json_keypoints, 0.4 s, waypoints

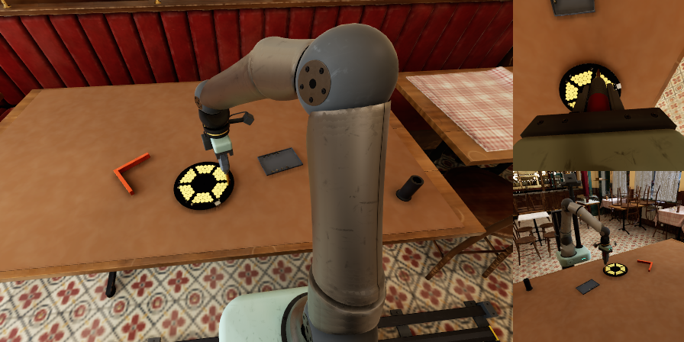R 491 187 125, -2 -1 -100, -97 -24 2, 30. Base. Camera 9 141 651, 63 -7 -77, -12 -99 0
{"arm": {"points": [492.9, 188.9, 245.3, 514.9, 193.3, 124.8, 466.2, 181.3, 125.9]}, "base": [0.0, 0.0, 0.000]}

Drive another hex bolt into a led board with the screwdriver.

{"arm": {"points": [531.1, 186.8, 242.8, 518.7, 188.7, 123.1, 499.5, 183.9, 126.7]}}
